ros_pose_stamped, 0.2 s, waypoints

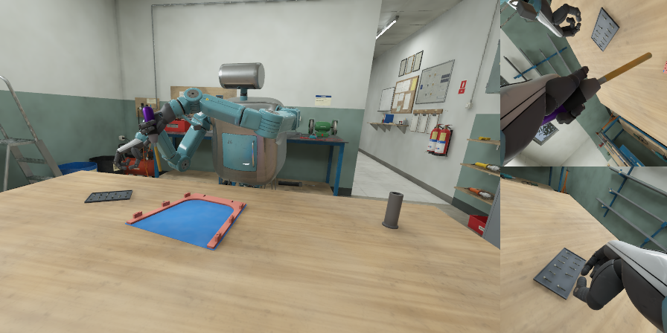R 571 -301 92, 21 21 -95, 72 -69 1, 0, tips 18 36 106, 19 57 108, 6 44 74. L 678 -93 272, 94 8 -34, 2 96 27, 0, tips 66 -95 79, 21 -30 77, 5 -27 63. Base. Camera 1193 523 353, -89 -39 -24, -41 91 4
right_pose: {position: {x: 0.5712, y: -0.3010, z: 0.0918}, orientation: {x: -0.909, y: -0.389, z: -0.141, w: 0.056}}
right_gripper: {position: 0.0000}
right_thumb: {thumb_x: 0.0177, thumb_y: 0.0364, thumb_z: 0.1063}
right_index: {index_x: 0.0187, index_y: 0.0570, index_z: 0.1081}
right_middle: {middle_x: 0.0064, middle_y: 0.0437, middle_z: 0.0745}
left_pose: {position: {x: 0.6784, y: -0.0928, z: 0.2717}, orientation: {x: 0.086, y: 0.814, z: 0.108, w: 0.564}}
left_gripper: {position: 0.0000}
left_thumb: {thumb_x: 0.0655, thumb_y: -0.0955, thumb_z: 0.0793}
left_index: {index_x: 0.0212, index_y: -0.0305, index_z: 0.0767}
left_middle: {middle_x: 0.0054, middle_y: -0.0271, middle_z: 0.0629}
base: {forward: 0.0000, left: 0.0000, turn_left: 0.000}

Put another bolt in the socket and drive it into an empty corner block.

right_pose: {position: {x: 0.5697, y: -0.2984, z: 0.0720}, orientation: {x: -0.909, y: -0.390, z: -0.139, w: 0.052}}
right_thumb: {thumb_x: 0.0174, thumb_y: 0.0370, thumb_z: 0.1059}
right_index: {index_x: 0.0181, index_y: 0.0567, index_z: 0.1076}
right_middle: {middle_x: 0.0064, middle_y: 0.0433, middle_z: 0.0741}
left_pose: {position: {x: 0.6780, y: -0.0928, z: 0.2722}, orientation: {x: 0.086, y: 0.816, z: 0.107, w: 0.562}}
left_gripper: {position: 0.0005}
left_thumb: {thumb_x: 0.0646, thumb_y: -0.0954, thumb_z: 0.0801}
left_index: {index_x: 0.0211, index_y: -0.0311, index_z: 0.0694}
left_middle: {middle_x: 0.0055, middle_y: -0.0323, middle_z: 0.0574}
